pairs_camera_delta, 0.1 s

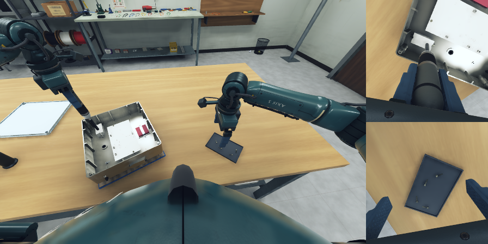R 146 38 526, 0 67 74, -1 -74 67, 110. L -386 -72 473, 1 66 75, 65 57 -50, 29. Base. Head 0 48. Camera 535, 0 -67 -74

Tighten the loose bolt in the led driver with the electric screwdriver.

R: position x=+0 y=+0 z=+0 | L: position x=+9 y=+12 z=-6 rotation rx=-0.5 ry=+0.0 rz=+0.0 grip=-14 | base forward=+0 left=+0 turn_left=+0.0
